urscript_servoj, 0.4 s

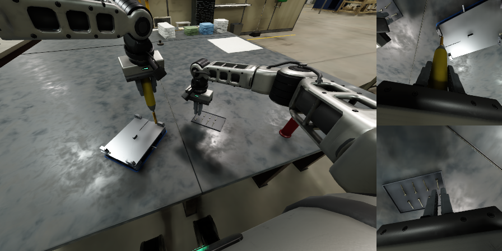R joints 79 31 -88 64 -97 82 -101, 559 -219 36, 0 0 -100, 71 70 0, 8. L joints 113 3 -111 71 102 -75 75, 539 -16 208, 29 5 -96, -17 98 0, 34. Torso joints 342. Base. Head -18 47. Camera 116 -25 455, 65 -21 -73, -31 -95 0
servoj([1.3809, 0.5402, -1.5444, 1.1148, -1.6870, 1.4382, -1.7681]) # right
rq_move(236) # right
servoj([1.9716, 0.0437, -1.9339, 1.2327, 1.7795, -1.3157, 1.3093]) # left
rq_move(177) # left
set_torso([0.342])
set_base([0.000, 0.000, 0.0000])
set_head([-0.3171, 0.8178])

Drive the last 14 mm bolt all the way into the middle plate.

servoj([1.3672, 0.5479, -1.5477, 1.1419, -1.6955, 1.4264, -1.7125]) # right
rq_move(234) # right
servoj([1.9669, 0.0438, -1.9367, 1.2355, 1.7747, -1.3104, 1.3131]) # left
rq_move(255) # left
set_base([0.000, 0.000, 0.0001])
set_head([-0.3155, 0.8178])
